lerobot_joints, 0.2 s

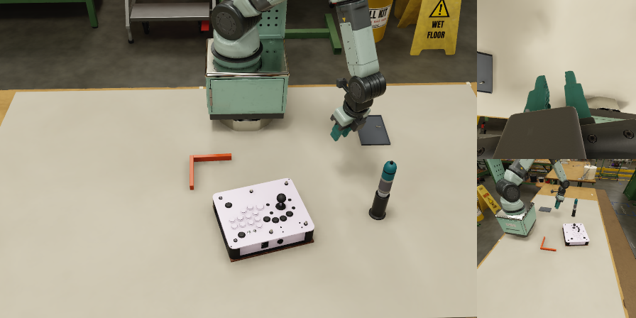R joints -56 44 -14 108 19 48 -1, 271 266 143, -26 -15 -95, 50 -86 0, 23. Camera 1419 -57 1168, -71 2 -70, 2 100 0
{"j1.pos": -55.7, "j2.pos": 43.9, "j3.pos": -14.1, "j4.pos": 108.2, "j5.pos": 19.2, "j6.pos": 47.8, "j7.pos": -1.5, "grip.pos": 25}

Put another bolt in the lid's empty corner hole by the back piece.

{"j1.pos": -55.6, "j2.pos": 48.2, "j3.pos": -11.6, "j4.pos": 106.6, "j5.pos": 28.5, "j6.pos": 51.5, "j7.pos": 8.7, "grip.pos": 27}
